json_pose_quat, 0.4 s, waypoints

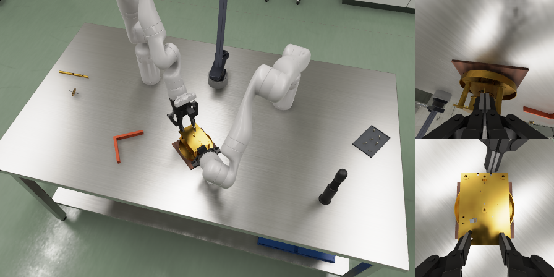R 364 -45 110, 23 26 -94, 75 -66 0, 45. L 473 55 83, -61 -34 -72, 66 -71 -22, 0. Camera 1139 258 1235, -54 -15 -83, -25 97 -1
{"right": {"position": [0.364, -0.045, 0.110], "rotation": [0.071, -0.897, -0.405, -0.161], "gripper": 0.045}, "left": {"position": [0.473, 0.055, 0.083], "rotation": [0.035, 0.847, 0.377, -0.373], "gripper": 0.000}}

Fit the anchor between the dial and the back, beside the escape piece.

{"right": {"position": [0.364, -0.045, 0.104], "rotation": [0.072, -0.897, -0.406, -0.158], "gripper": 0.044}, "left": {"position": [0.467, 0.054, 0.087], "rotation": [0.053, 0.865, 0.375, -0.329]}}
